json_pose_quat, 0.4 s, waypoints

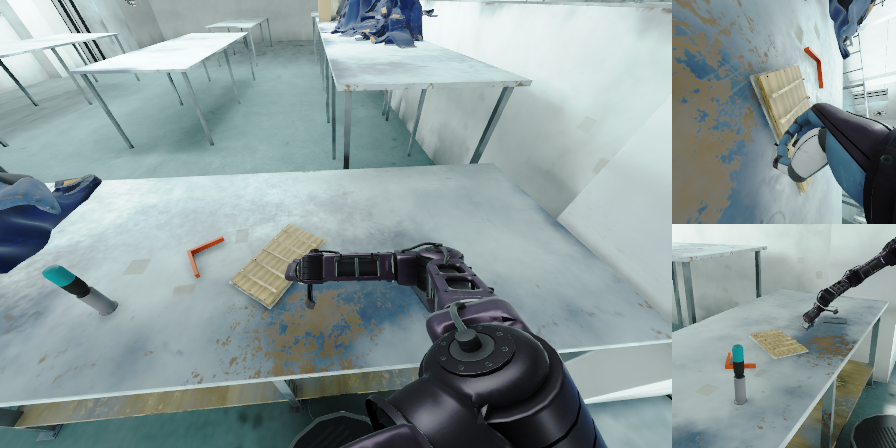R 492 -181 72, 14 -39 -91, 79 60 -13, 0, tips 15 33 91, 16 44 92, 6 37 60, -8 34 54, -17 33 48. Base. Head -34 44. Camera 119 -48 694, 59 -40 -70, -56 -83 0
{"arm": {"position": [0.492, -0.181, 0.072], "rotation": [0.152, 0.419, 0.883, -0.148], "gripper": 0.000, "thumb": [0.015, 0.033, 0.091], "index": [0.016, 0.044, 0.092], "middle": [0.006, 0.037, 0.060], "ring": [-0.008, 0.034, 0.054], "little": [-0.017, 0.033, 0.048]}, "base": [0.000, 0.000, 0.000], "head": [-0.594, 0.776]}

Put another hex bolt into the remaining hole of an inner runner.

{"arm": {"position": [0.543, -0.159, 0.074], "rotation": [0.341, 0.404, 0.819, -0.224], "thumb": [0.014, 0.035, 0.090], "index": [0.016, 0.043, 0.091], "ring": [-0.008, 0.034, 0.053]}}
